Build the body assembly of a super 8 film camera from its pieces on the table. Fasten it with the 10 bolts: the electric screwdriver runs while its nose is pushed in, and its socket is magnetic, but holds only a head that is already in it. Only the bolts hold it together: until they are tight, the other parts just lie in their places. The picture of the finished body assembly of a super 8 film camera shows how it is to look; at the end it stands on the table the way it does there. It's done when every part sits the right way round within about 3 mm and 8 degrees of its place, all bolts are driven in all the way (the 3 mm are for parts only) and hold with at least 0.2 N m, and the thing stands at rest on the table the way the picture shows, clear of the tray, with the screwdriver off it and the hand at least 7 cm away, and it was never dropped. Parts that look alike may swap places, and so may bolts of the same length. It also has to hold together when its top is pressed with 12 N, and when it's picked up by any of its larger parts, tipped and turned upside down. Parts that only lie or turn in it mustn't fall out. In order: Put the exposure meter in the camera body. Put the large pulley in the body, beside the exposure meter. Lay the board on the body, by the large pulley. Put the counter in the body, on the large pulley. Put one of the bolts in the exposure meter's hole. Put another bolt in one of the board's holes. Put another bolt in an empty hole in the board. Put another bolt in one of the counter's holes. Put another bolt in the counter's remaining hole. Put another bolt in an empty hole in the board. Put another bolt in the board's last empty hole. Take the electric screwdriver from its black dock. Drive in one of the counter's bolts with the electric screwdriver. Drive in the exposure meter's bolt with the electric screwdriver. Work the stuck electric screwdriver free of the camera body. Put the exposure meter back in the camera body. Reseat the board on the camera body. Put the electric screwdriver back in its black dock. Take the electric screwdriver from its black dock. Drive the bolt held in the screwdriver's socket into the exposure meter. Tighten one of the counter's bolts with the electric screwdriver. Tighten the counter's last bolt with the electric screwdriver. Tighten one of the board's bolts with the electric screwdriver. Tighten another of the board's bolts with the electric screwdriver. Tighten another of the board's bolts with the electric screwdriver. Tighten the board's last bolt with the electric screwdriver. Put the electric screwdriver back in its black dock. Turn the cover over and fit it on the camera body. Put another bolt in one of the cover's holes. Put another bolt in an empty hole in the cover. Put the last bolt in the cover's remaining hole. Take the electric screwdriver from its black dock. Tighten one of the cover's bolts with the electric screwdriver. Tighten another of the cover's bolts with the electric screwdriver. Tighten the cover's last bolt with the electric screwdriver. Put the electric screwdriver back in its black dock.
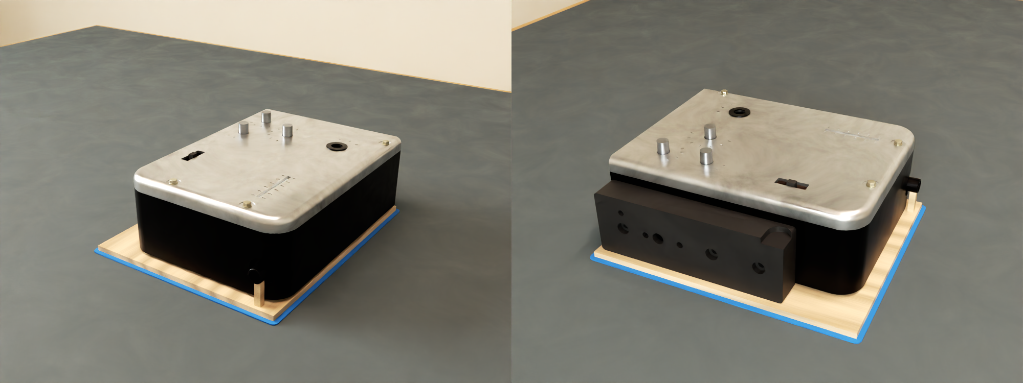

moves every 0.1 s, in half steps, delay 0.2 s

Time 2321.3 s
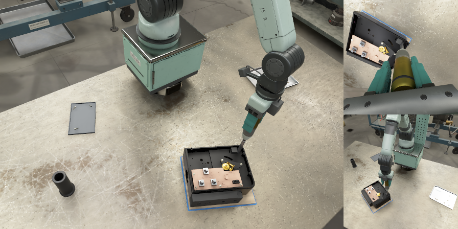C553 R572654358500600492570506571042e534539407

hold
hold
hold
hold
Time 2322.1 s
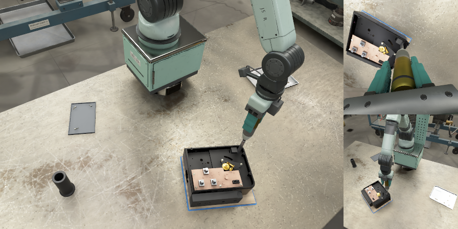C553 R572654358500600492570506571042e534539407

hold
hold
hold
hold
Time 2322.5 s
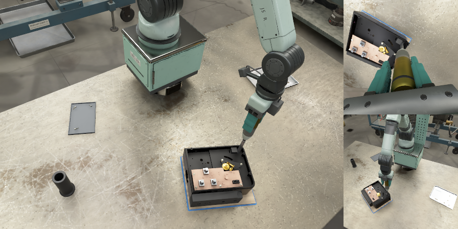C553 R572654358500600492570506571042e534539407

hold
hold
hold
hold
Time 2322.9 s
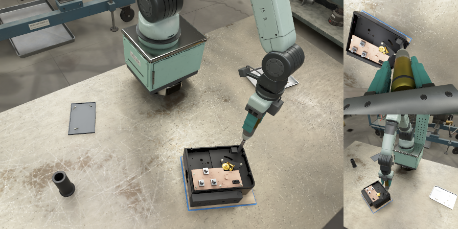C553 R572654358500600492570506571042e534539407

hold
hold
hold
hold
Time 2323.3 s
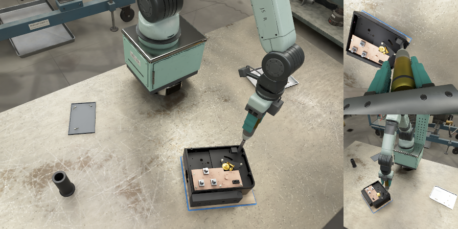C553 R572654358500600492570506571042e534539407

hold
hold
hold
hold
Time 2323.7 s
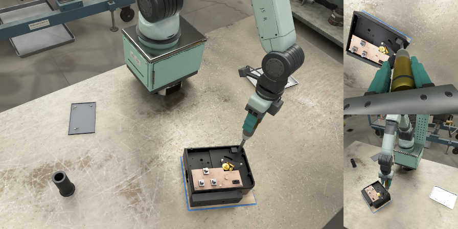C553 R571654358500600492570506571042e534539407

hold
hold
hold
hold
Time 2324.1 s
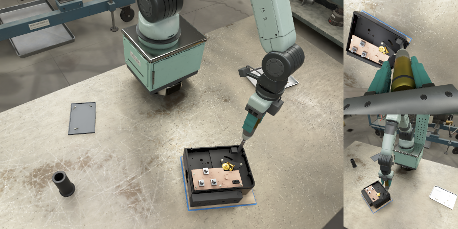C553 R572654358500600492570506571042e534539407

hold
hold
hold
hold
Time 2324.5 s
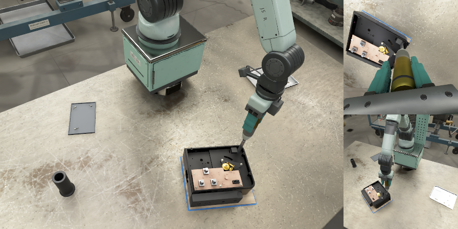C553 R572654358500600492570506571042e534539407

hold
hold
hold
hold
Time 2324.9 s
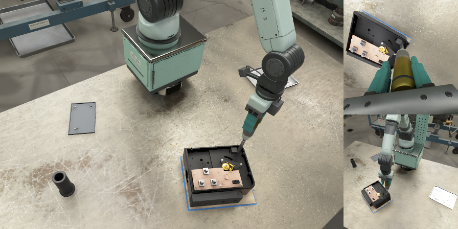C553 R572654358500600492570506571042e534539407

hold
hold
hold
hold
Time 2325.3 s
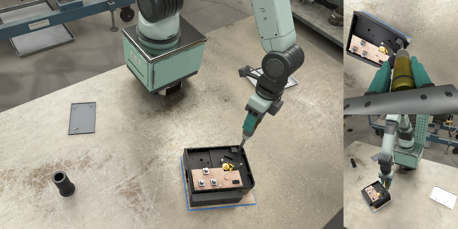C553 R571654358500600492570506571042e534539407

hold
hold
hold
hold
